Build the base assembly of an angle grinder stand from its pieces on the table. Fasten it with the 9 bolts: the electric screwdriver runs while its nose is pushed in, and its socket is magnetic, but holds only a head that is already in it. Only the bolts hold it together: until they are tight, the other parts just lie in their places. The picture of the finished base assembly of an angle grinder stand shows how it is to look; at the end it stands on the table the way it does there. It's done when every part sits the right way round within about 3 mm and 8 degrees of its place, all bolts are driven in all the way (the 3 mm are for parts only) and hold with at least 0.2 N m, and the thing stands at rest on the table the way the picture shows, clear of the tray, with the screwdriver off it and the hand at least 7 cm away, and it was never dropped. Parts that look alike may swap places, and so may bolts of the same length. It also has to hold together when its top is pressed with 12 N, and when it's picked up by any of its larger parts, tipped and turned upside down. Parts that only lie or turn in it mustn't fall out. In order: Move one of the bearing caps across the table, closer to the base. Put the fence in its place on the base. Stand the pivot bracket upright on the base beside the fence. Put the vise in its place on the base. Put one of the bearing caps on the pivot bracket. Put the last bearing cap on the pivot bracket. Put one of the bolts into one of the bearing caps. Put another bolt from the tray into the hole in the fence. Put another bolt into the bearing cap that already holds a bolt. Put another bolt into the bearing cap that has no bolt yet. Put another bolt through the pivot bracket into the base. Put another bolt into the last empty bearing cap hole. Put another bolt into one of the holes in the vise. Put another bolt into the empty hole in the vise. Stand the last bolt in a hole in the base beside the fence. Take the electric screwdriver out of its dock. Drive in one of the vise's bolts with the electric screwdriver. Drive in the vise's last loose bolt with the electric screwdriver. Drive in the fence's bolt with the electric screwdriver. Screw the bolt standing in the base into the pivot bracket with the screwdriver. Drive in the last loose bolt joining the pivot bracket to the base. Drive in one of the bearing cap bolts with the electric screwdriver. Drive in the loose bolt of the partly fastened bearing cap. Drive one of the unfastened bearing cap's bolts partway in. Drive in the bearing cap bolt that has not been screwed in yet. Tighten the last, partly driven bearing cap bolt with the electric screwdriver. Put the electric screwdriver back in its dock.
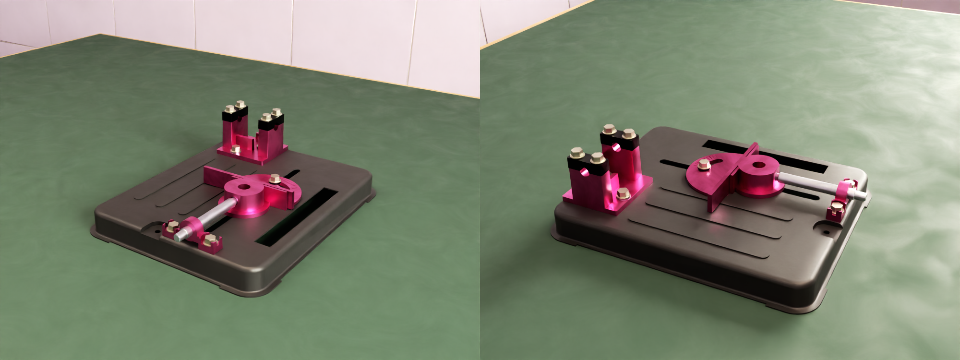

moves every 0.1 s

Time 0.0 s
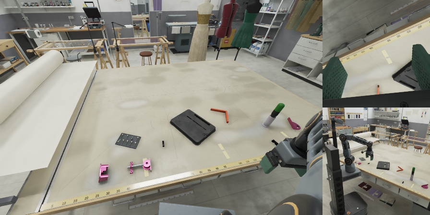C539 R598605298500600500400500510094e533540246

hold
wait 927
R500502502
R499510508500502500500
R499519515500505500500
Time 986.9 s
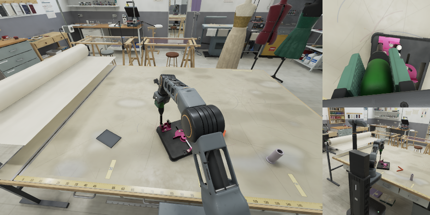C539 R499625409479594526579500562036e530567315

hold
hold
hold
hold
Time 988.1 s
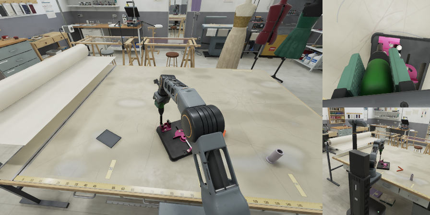C539 R499626409479594526579500562036e530568315

hold
R500504500
R500505500
hold
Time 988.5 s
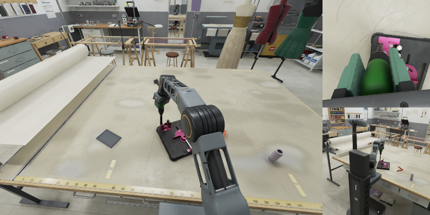C539 R499626409479594526579500562036e530568315

hold
hold
R500504500
hold
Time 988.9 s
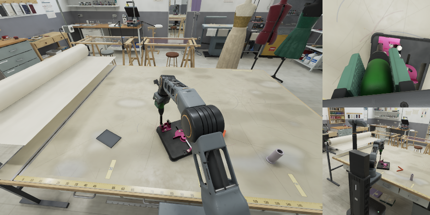C539 R499626409479594526579500562036e530568315

R501504500
hold
R500505500
hold
hold
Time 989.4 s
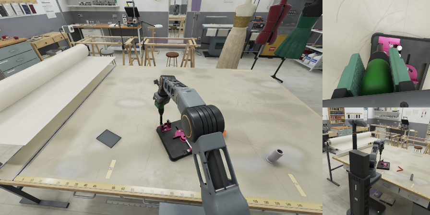C539 R499626409479594526579500562036e530568315

hold
hold
hold
hold
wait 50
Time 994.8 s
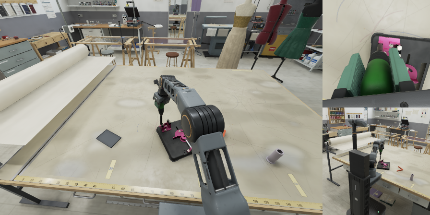C539 R499626409479594526579500562036e530568315

R500501500
R500496500
R500487500
R501479499
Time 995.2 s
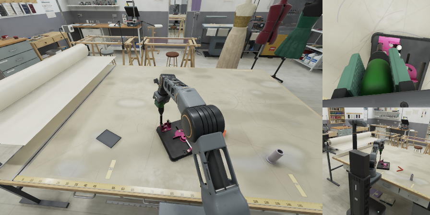C539 R499625409480595526579500562036e530567315

R503474493
R506483485500501500500
R506498485
R503509490
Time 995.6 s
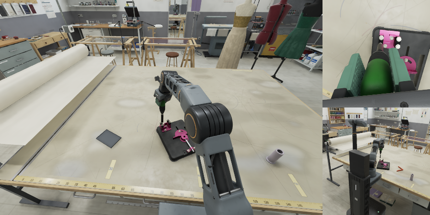C539 R501619404480595526579500561036e531562311

R501511496
R500506499
hold
hold
hold
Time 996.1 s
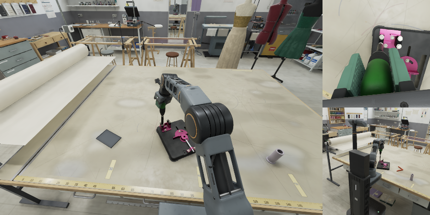C539 R501622404480595525579500561036e531562310

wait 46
R501501499
R502503500
R502505500
R501506500
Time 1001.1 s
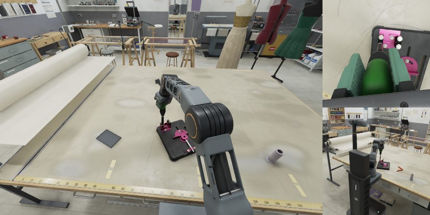C539 R501623404480595526579500561036e531562310

R500506499
R500505499
R500506500
R500505500
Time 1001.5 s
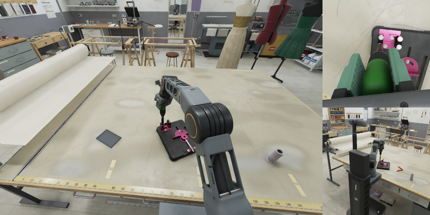C539 R501625404480594526579500561036e531562310

R500505500
R500505500
R500505500
hold
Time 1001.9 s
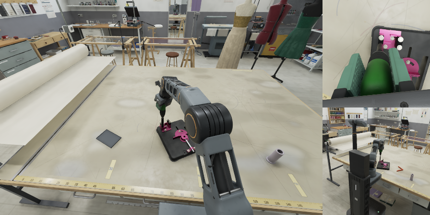C539 R501626404480595526579500561036e531562311

R500504500
hold
R500504500
R501504500
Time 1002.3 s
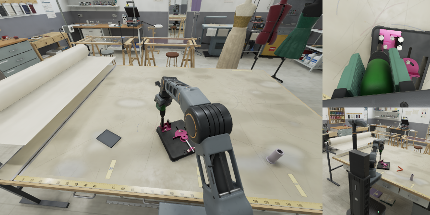C539 R501626404480595526579500562036e531562311

R501505500
hold
R500505500
hold
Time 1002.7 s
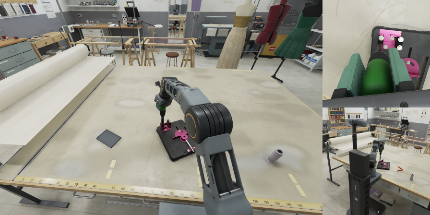C539 R501626404480594526579500561036e531562311

hold
R500505500
hold
R500506500
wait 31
R501501500
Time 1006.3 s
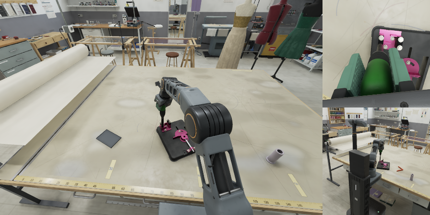C539 R501626404480594526579500561036e531562311

R501495501
R502486501
R503476501
R513470504
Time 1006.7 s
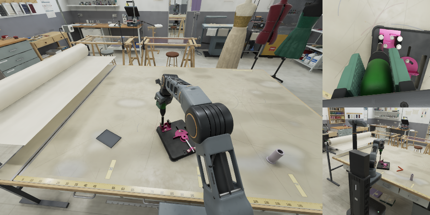C539 R502621404480595525579501561036e532562310

R526477510501500499500
R532489513
R527498512
R515501507
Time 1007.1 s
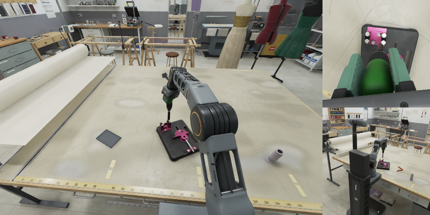C539 R512616408480595526579500561036e536563312

R506501503
hold
R500499499
hold
hold
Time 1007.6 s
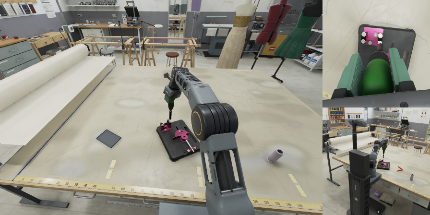C539 R514616409481595526579500561036e536564313

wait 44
R500499500
R499505500
R498511500
R498514500
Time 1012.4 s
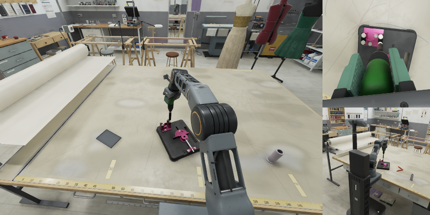C539 R513620409481595526579500561036e536564313

R499513500
R500510500
R500507500
R500505500
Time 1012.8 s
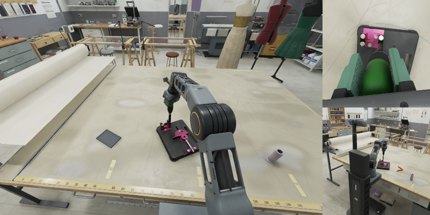C539 R513623410481595526579500561036e536565314

hold
R500502500
hold
hold
R500501500
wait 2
R501501499
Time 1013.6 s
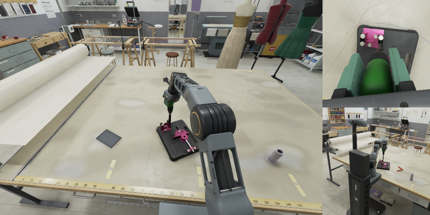C539 R513623410481595526579499561036e536565314

R501501498
hold
R501501498
hold
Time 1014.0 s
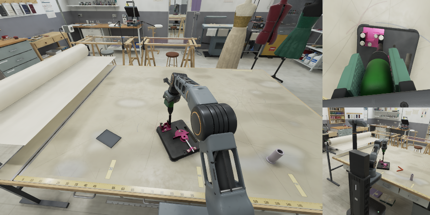C539 R513624409481595526579500561036e536564313

hold
hold
hold
hold
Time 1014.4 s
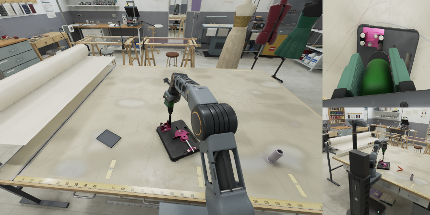C539 R513624409480595526579500561036e536564313

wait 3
R500499500
R500501500
R500504500
R500506500
R500506500
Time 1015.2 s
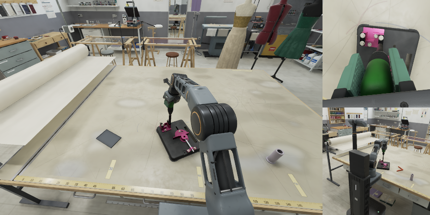C539 R513624409480595526579500561036e536564313

R500505500
R500505500
hold
hold
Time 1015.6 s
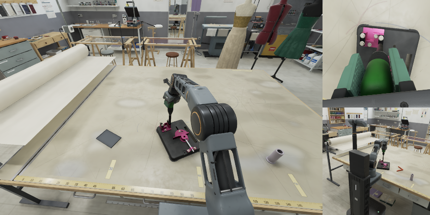C539 R513625409480595526579499561036e536564313

R500506500
hold
hold
hold
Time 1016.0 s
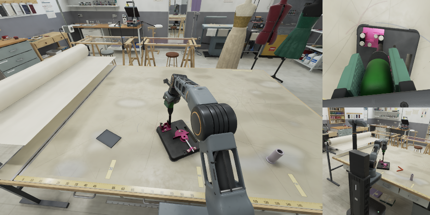C539 R513625409480594526579499561036e536564313

hold
hold
hold
hold
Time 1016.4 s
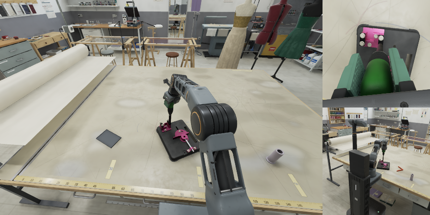C539 R513625409480595526579499561036e536564313

hold
hold
hold
hold
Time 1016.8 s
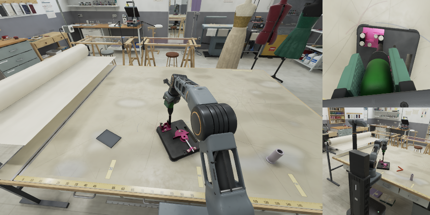C539 R513625409480595526579499561036e536564313

hold
R501500500
R501495500
R500491500
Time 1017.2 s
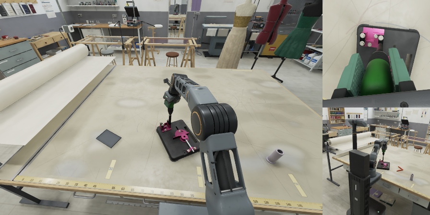C539 R514625409480595526579500561036e536564313

R500488500
R500489499
hold
hold
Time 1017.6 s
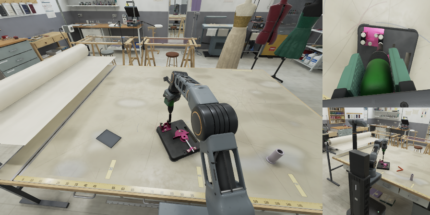C539 R513622409481595526579500561036e536564313

hold
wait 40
R500498501
R498491506
R496484511
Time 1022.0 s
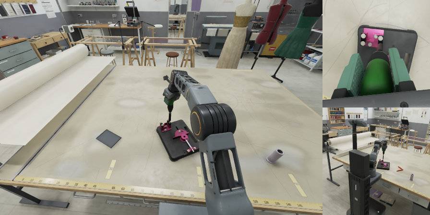C539 R513619410481595526579500561036e536565314

R496484513
R496489512500500501500
R497494508
hold
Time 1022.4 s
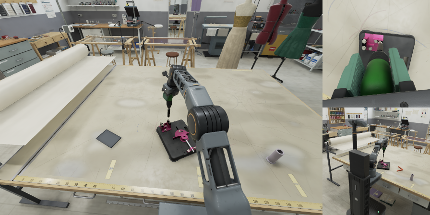C539 R511616415480595526579501561036e535570318

hold
hold
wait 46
R500502499
R500508498
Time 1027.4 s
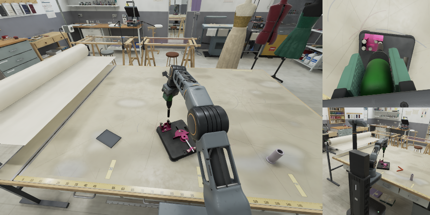C539 R511616415480594526579500561036e535570318

R500513498
R500514498
R500512499
R500509499
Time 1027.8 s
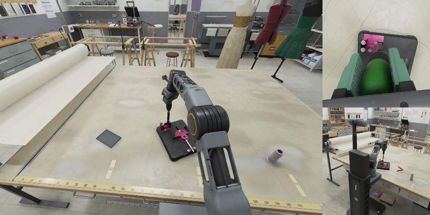C539 R511623414480594526579500561036e535570318

R500506499
R500505499
R500504500
R500502500
